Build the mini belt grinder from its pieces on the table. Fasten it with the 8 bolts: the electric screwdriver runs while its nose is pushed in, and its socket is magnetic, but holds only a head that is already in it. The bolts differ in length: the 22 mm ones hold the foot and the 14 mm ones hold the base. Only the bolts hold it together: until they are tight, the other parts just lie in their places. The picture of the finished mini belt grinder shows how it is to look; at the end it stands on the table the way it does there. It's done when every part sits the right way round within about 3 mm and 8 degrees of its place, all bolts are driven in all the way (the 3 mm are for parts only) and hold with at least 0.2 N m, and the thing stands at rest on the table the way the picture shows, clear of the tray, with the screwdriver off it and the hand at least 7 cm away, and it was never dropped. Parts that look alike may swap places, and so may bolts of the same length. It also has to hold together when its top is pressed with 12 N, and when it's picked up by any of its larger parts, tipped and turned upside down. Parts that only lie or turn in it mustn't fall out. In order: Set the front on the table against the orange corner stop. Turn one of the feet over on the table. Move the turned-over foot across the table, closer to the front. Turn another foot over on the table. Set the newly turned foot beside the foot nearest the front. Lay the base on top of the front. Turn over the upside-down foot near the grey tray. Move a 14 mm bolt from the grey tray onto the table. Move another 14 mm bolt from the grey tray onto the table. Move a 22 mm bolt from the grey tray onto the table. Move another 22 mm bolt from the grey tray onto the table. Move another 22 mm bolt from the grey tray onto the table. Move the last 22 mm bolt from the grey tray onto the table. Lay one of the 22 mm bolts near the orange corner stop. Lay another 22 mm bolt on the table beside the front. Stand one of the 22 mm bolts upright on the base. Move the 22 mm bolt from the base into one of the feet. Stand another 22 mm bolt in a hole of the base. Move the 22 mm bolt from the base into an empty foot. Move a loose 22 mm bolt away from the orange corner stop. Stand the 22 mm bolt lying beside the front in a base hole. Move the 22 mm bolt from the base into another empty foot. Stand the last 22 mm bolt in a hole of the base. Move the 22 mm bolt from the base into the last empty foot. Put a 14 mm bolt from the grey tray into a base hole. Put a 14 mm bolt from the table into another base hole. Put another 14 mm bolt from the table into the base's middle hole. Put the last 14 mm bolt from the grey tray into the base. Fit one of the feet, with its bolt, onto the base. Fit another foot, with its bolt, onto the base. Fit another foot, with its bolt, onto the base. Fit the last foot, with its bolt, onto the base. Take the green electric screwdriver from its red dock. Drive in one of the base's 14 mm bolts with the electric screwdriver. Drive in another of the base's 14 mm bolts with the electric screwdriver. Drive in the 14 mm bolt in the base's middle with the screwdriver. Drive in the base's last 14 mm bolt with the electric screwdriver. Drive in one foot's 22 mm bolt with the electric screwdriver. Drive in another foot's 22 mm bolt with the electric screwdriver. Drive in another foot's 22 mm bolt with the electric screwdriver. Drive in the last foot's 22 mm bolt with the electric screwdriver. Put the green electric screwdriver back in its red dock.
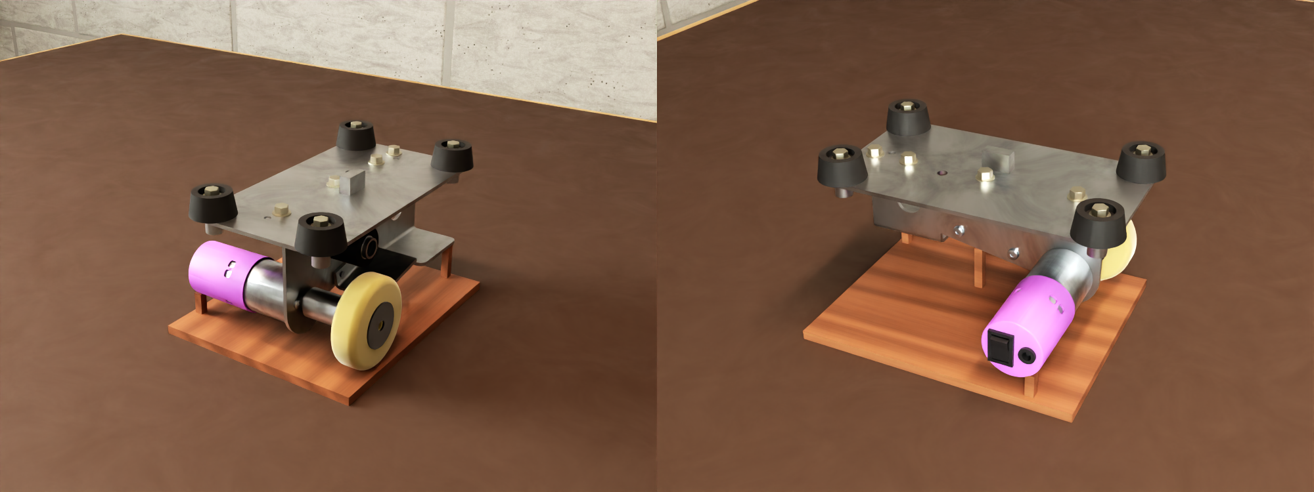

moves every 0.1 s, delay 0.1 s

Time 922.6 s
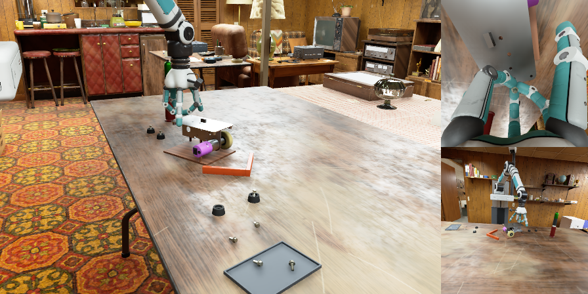C520 R468583546499600500404500528002t500493632i597469642m506508633r494508634l407470643e422450488

Rm496496496
hold
hold
R500495498t500507494i501499499m494494493r504495495l497499499
R501489496500501500500t500512489m491490489r507491491
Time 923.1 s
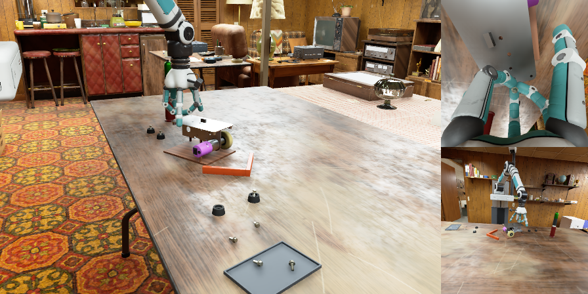C520 R468583546499600500404500528001t500493633i594469643m506507633r494507634l407470643e422450488

R503483489500503500500t500515486i500500499m489487486r509488488l500500501
R505480477500506500500i498501501r509489489l504501502
R509481466500508500500i496502502l504501502
R513486456500510500500r509489490
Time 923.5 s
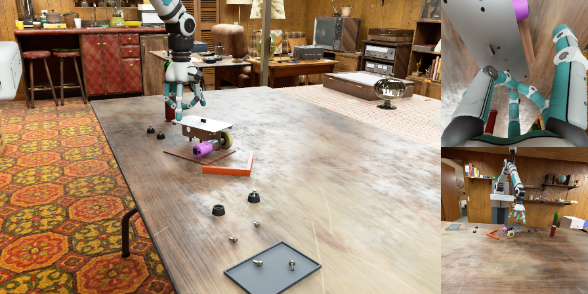C520 R470576540500600500406500534000t500494632i594469643m505507632r494507633l407470644e422445484

R515492452500510500500i497501502l503501501
R514496450500511500500i498501501
R512499449499511500500m489488486
R512500449499511500500
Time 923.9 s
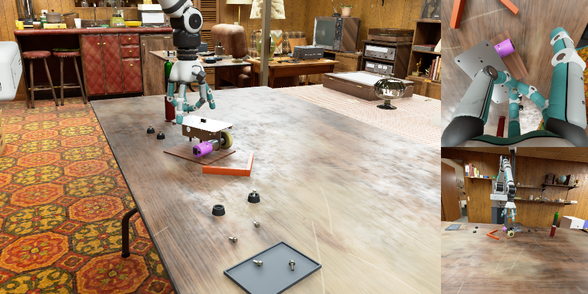C520 R476574522499600500411499546000t500494632i591471645m505507633r494507633l410471645e424437474

R513500449500510500500i499500500
R515498450500510500500r509490490
R515499450499511500500
R514500451499511499500
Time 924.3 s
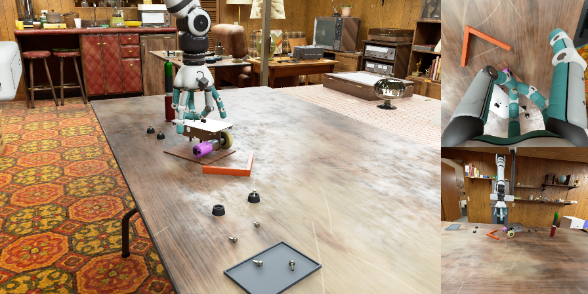C520 R483574498499600500421499561000t500494632i589471645m505507632r494507633l411471645e428433464

R512501450500511499500m489488485
R511501448500510500500t499514487
R512504448499510500500t499514487
R514510450499511500500t499514487r509490491
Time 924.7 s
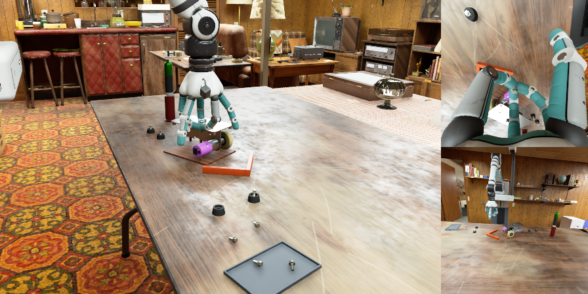C520 R489575477500600500432499573000t500494632i589471645m505507632r494507633l411471645e431431454

R513518456500511500500t499514487
R511527462500511500500t499514487
R509534465499511500500t499514487
R510538467499510499500t499514487
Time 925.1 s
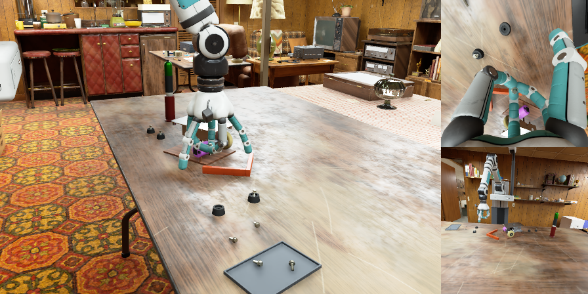C520 R494584459499600500445499583000t500494632i589471645m505507632r494507633l411471645e438435445

R510535469500509499500t499514487
R509530473500509499500t499514487
R506522478500507499500t499514487
R503516485499505500500t499514487m488488485
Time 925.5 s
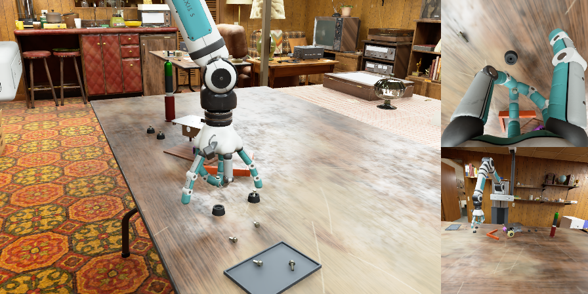C520 R499599447499600500457499590000t500494632i589471645m505507632r494507633l411471645e448446440

R501509491t499514487
R500503497500501499500t499514487
R499500499t499514487m488487484
Rt499514487
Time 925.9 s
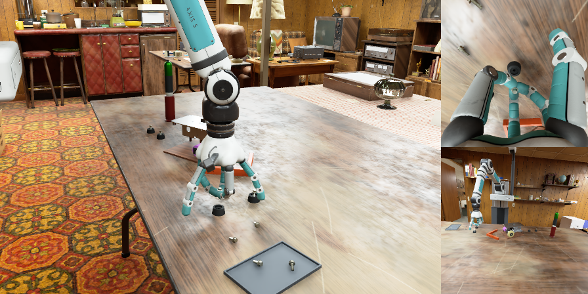C520 R500602444500600500460500592000t500494632i589471645m505507632r494507633l411471645e451450438

Rt499514487
Rt499514487
Rt499514487
Rt499514487r509491492
Rt499514487
Rt499514487
Rt499514487
R499500497t499514487
R499503493t499514487
R498506491t499514487
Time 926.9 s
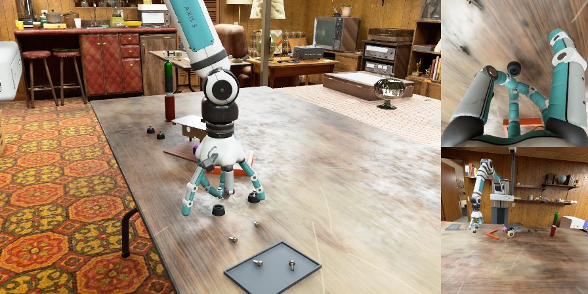C520 R500602443500600500460500592000t500494632i589471645m505507632r494507633l411471645e451450437

R498506492t499514487
R499505495t499514487
R500504497t499514487
R500503499t499514487m488487483
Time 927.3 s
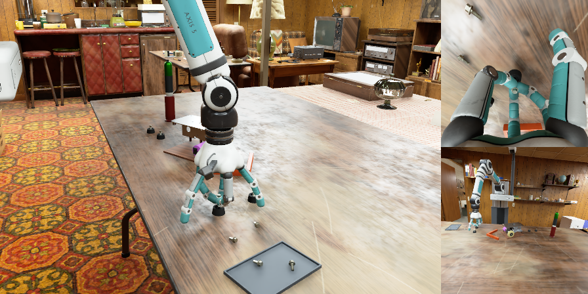C520 R499605440500600500460500591000t500494632i589471645m505507632r494507633l411471645e452452436

R499501499t499514487
Rt499514487
Rt499514487
Rt499514487
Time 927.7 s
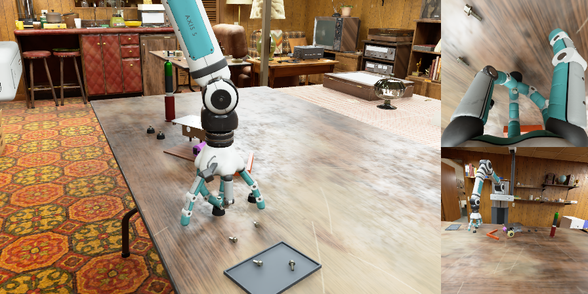C520 R499606440500600500460500592000t500494632i589471645m505507632r494507633l411471645e452453436

Rt499514487
Rt499514487
Rt499514487r510491492
R499500500t499514487
Rt499514487
Rt499514487
Rt499514487
Rt499514487
Rt499514487
Rt499514487m487487482
Rt499514487
Rt499514487
Rt499514487
Rt499514487
Rt499514487
Rt498514487
Rt498514487
Rt498514487
Rt498514487
R499499499t498514487r510492492
R499498499t498514487
R499498499t498514487
R498499499t498514487
Rt498514487
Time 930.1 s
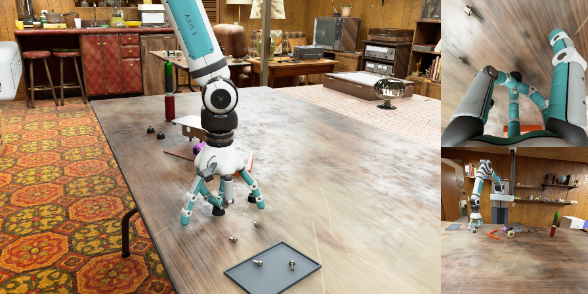C520 R499606440500600500460500592000t500494632i589471645m505507632r494507633l411471645e452453435

R499499499t498514487
Rt498514487
Rt498514487
Rt498514487m487487481
R500500500t498514487
Rt498514487
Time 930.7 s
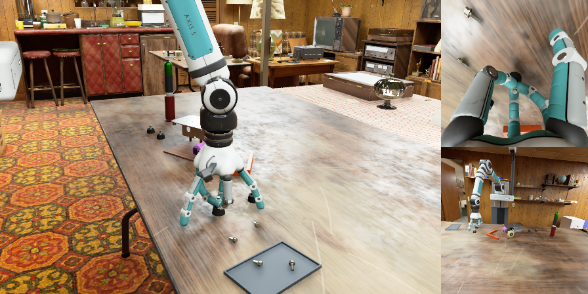C520 R499606439500600500460500592000t500494632i589471645m505507632r494507633l411471645e452452435

R499501500t498514487
Rt498514487
Rt498514487
Rt498514487
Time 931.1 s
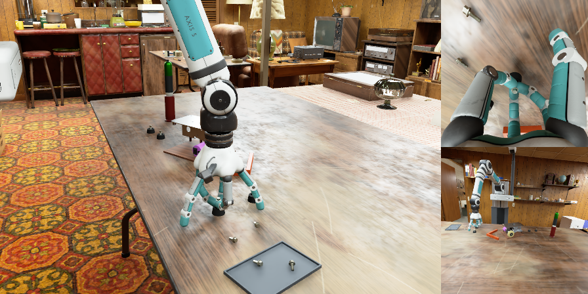C520 R499606440500600500460500592000t500494632i589471645m505507632r494507633l411471645e453453435

R499500499t498514487
Rt498514487
Rt498514487
R500500500t498514487
Rt498514487
R499500500t498513487r511492493
Rt498514487
Rt498514487r510493493
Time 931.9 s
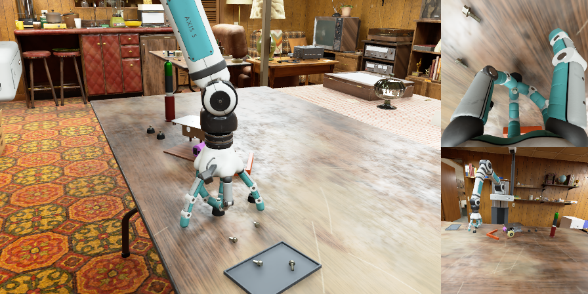C520 R499607440500600500460500592000t500494632i589471645m505507632r494507633l411471645e453453435

Rt498514487r509494494
Rt498514487
Rt498514487r510493494
Rt498513487r510493493
Rt498513487r510493494
Rt498513487m486487480
Rt498514487
Rt498514487r510494494
Rt498513487r510494495
Rt498513487
Rt498513487
Rt498513487
Rt498513487r510495495
Rt498513487
Rt498513487
Rt498513487r510494495
Rt498513487
Rt498513487r510495495
Rt498513487
Rt498513487
Rt498513487
Rt498511490m489489485r507495496
Rt499504497m495495495r503498499
Rt500499500m500501500r501500500
Rr500501500
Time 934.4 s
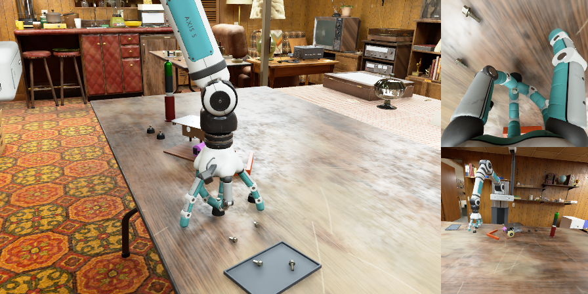C520 R499607440500600500460500592000t500494632i589471645m505507633r494507633l411471645e453453435

Rt500499499m501501500r499501500
Rm501501500r499502500
Rt500498499i502499499m502502500r498503500l498500499
Rt500493500i508497496m504506500r496507500l492498496
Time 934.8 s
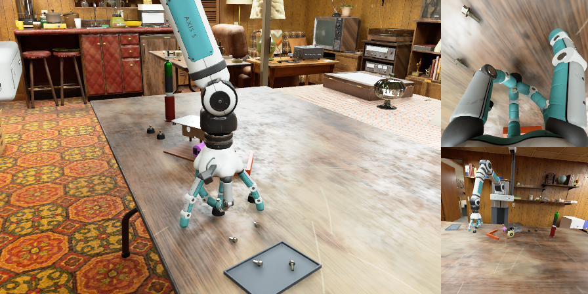C520 R499607440500600500460500592003t500491632i589471645m506508633r493507633l411471645e453453435

Rt500488500i516495491m506509500r494510500l487496493
Ri516495490r494511500l487496492
Rt500495500i514496490m503504500r496507500l487496491
Ri510497492m501501500r500501500l489496491
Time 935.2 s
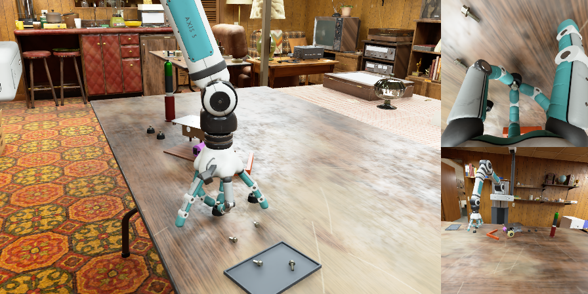C520 R499607440500600500460500592023t500481632i602467638m511515632r488516632l400468639e453453435

Rr501498500l492497493
Rl495498495
Ri502499498
hold
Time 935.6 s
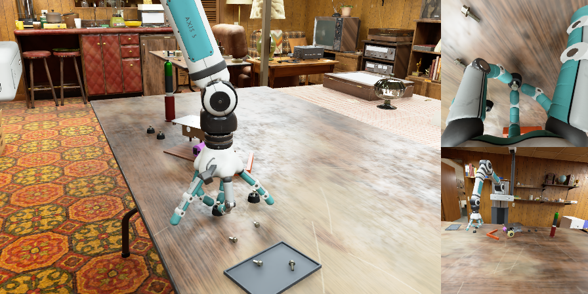C520 R499607440500600500460500592025t500480632i611464630m512517632r488517632l389464630e453453435

Rl499500500
hold
hold
hold
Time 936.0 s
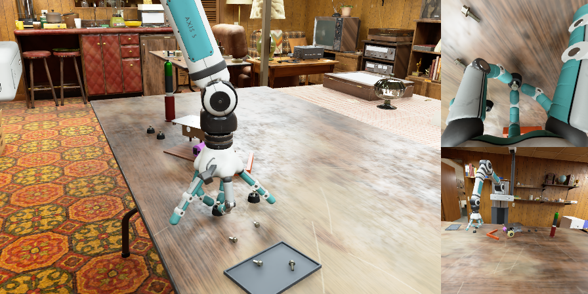C520 R499607440500600500460500592025t500480632i613463629m512517632r488516632l387463629e453453435

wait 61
R500496500
R500490500
R501482499500502500500t500502500m499498500r501498500
R502472496500508500500t500501499i499500501m499499499r501499499
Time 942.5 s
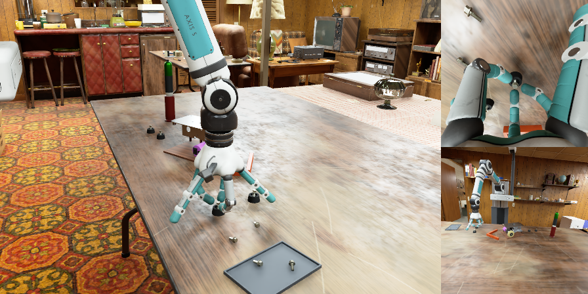C520 R499605440500600500460500592025t500480632i613463629m512517632r488516632l387464630e452452435

R507468490500516500500t500502499i495502505m499498499r501498499l503501503
R516474479500524500500i494502505m499498499r501499499l505501504
R526484469500529500500i494502505l505502505
R533493462500530501500i496501503m499499500l504501503
